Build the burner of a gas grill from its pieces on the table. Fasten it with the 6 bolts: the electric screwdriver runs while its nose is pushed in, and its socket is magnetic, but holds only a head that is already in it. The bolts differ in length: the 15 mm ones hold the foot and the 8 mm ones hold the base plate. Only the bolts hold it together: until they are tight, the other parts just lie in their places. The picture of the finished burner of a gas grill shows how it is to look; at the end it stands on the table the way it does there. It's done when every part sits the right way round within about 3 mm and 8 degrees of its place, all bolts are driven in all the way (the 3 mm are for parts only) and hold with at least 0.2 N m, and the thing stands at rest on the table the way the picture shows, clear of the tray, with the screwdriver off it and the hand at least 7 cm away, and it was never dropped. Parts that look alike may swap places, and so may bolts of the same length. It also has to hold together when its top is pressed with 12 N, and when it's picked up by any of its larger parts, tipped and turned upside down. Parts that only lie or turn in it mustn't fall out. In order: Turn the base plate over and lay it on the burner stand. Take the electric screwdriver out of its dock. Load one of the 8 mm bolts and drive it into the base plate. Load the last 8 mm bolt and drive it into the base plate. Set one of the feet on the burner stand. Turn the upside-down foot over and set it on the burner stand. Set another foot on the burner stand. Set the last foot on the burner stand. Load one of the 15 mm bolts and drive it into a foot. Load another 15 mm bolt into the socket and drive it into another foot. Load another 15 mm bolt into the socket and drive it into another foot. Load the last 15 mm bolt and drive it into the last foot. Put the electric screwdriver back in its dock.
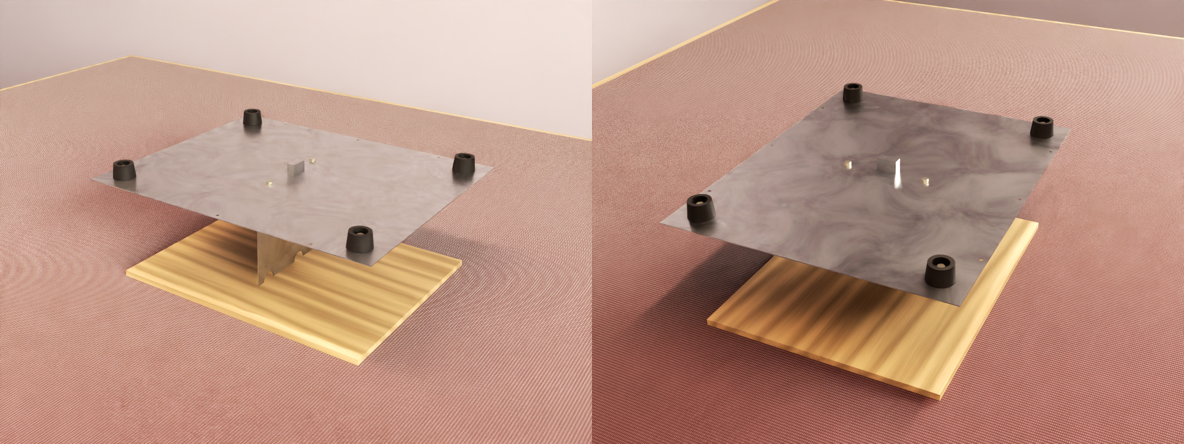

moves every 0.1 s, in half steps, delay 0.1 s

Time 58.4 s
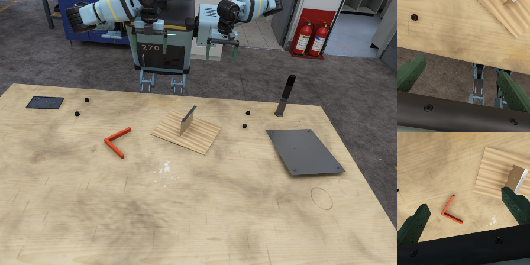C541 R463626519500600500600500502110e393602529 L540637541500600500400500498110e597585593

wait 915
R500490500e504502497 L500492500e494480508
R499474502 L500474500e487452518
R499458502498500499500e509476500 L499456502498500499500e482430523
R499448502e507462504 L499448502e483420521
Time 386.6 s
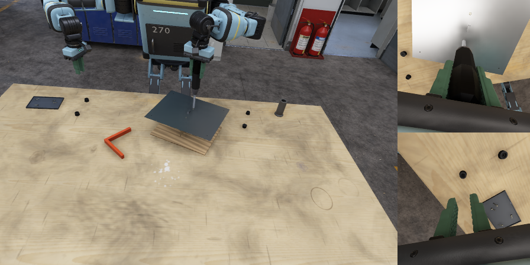C541 R377668536500600500470500404020e333610600 L513639500500600501409500541033e571599549

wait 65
R500502500500500500514 L499496502
R500510500500502500500 L499490502
R499522502500504500500 L503484499
R499540502500508500500 L511476496
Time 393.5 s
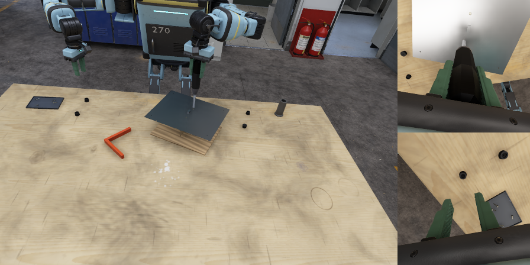C541 R377669536500600500469500405034e333611600 L513638500500600501409500541033e571599549

R499558502500510500500 L525470494
R500574500500514500500 L544466488e519480511
R499582502500516500500 L561466481
R501586503500516500500 L576470477
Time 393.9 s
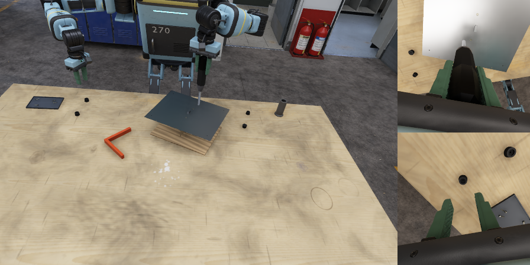C541 R377683537500600500461500408034e334613599 L520632498500600501409500540033e573596550

R501584503498514499500 L581474475
R499574502498512499500e505514485 L573476478
R499564502500508500500 L559480484e519490511
R500546500 L541486489
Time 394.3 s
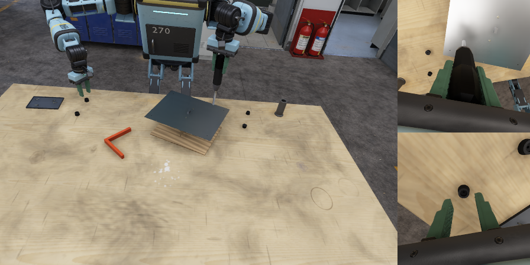C541 R377702537500600500452501412034e335619596 L538627493500600502409500541033e580594554

R501530503 L523486494
R500518500 L510492498
R500512500
hold
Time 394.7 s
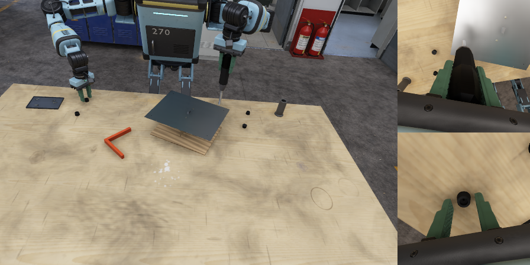C541 R377706537500600500451500413034e336620595 L541626492500600501409500541033e581593554

hold
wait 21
R500502500
R500504500
R499508502
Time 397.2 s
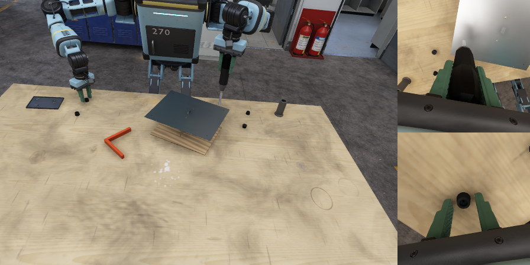C541 R377707537500600500452500413034e336620594 L541626492500600501409500541033e581593554

R499508502
R500506500
hold
hold
